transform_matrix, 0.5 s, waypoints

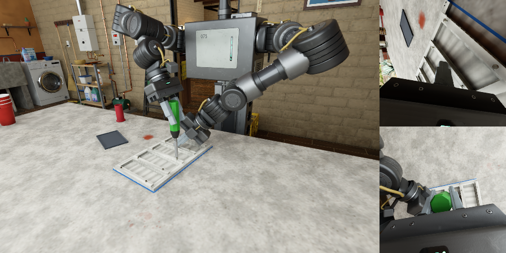R 581 100 167, 2 45 -89, 100 -5 0, 31. L 509 38 31, 23 -67 -70, -23 66 -71, 0. Base. Camera 1031 457 388, -75 -52 -40, -56 83 -3
right matrix: 0.051 0.998 0.022 0.581 0.893 -0.055 0.447 0.100 0.448 -0.003 -0.894 0.167; gripper: 0.031
left matrix: -0.947 -0.227 0.229 0.509 -0.323 0.665 -0.674 0.038 0.001 -0.712 -0.702 0.031; gripper: 0.000
base: 0.000 0.000 0.000

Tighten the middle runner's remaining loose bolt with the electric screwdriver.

right matrix: 0.050 0.999 0.022 0.581 0.893 -0.055 0.447 0.101 0.447 -0.002 -0.894 0.162; gripper: 0.000
left matrix: -0.947 -0.228 0.226 0.509 -0.321 0.669 -0.670 0.037 0.002 -0.707 -0.707 0.027
